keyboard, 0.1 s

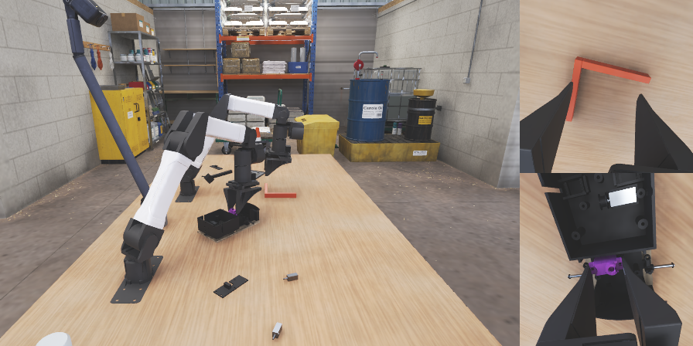R -91 433 994, 0 99 -13, -73 9 68, 36. L 24 393 1306, -8 100 0, -3 -1 100, 75. Camera 498, 0 30 96, 100 1 0

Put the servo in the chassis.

R> f4 x4
